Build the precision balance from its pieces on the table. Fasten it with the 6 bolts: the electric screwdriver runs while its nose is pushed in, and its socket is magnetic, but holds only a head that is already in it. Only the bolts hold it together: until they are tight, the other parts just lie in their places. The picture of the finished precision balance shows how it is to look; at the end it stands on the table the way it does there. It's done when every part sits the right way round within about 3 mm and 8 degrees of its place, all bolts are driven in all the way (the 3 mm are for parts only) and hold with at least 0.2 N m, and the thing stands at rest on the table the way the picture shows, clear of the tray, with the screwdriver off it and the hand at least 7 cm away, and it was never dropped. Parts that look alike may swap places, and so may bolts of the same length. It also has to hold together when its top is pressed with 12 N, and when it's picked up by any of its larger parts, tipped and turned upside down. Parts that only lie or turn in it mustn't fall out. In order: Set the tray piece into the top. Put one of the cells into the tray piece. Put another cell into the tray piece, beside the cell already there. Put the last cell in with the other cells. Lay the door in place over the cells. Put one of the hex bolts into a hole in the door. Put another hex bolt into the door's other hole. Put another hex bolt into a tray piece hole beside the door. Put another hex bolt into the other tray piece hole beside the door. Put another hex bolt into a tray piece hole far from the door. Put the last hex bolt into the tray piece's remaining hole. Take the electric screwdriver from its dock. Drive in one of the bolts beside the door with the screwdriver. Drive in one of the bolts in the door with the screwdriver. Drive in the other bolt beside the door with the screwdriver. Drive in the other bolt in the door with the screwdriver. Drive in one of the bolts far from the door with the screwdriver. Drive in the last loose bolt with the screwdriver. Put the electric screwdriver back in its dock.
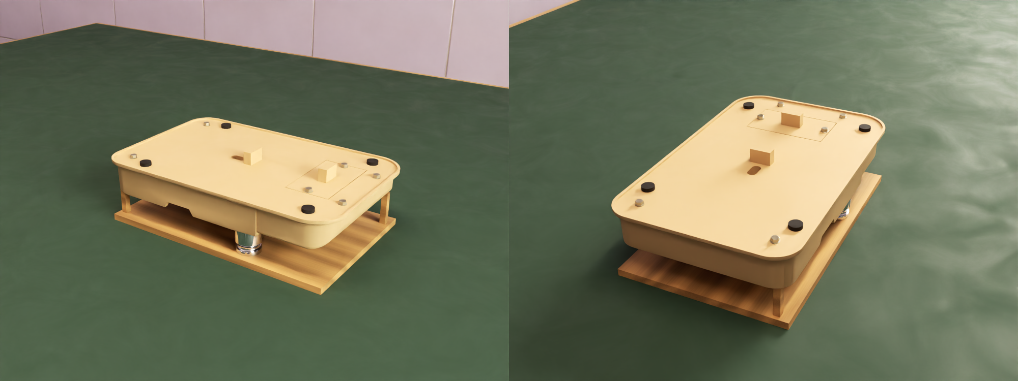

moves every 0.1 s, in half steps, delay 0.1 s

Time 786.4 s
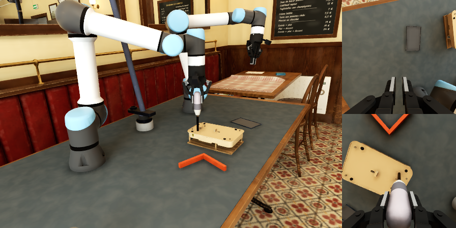C518 R526569507499600500402499519033 L621542606484597480421475444011

hold
hold
hold
hold
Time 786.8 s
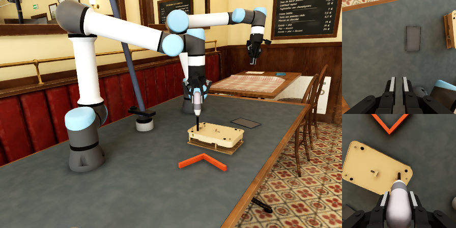C518 R526569507499600500402499519033 L621542606484597480421475444011

hold
hold
hold
hold
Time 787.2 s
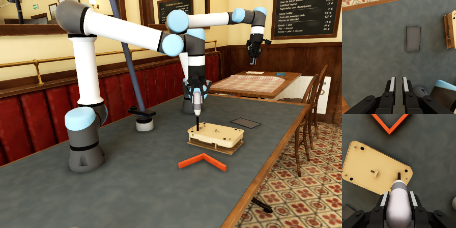C518 R526569507499600500402499519033 L621542606484597480421475444011

hold
hold
hold
hold
hold
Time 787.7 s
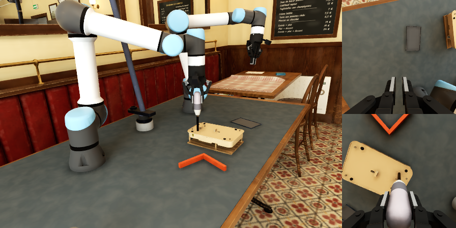C518 R526569507499600500402499519033 L621542606484597480421475444011

hold
hold
hold
hold
